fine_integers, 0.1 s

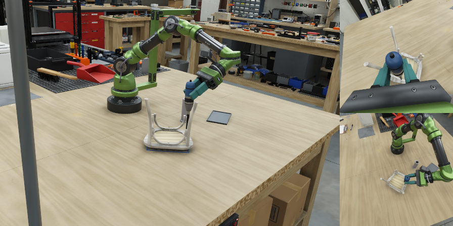R 457 -69 209, -28 -75 -59, -94 35 0, 35. Camera 1208 -1032 596, -62 70 -36, 73 68 6
45650,-6873,20860,13120,-18765,6582,3503

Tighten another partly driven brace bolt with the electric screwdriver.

45768,-6914,21346,13258,-18726,6680,2519
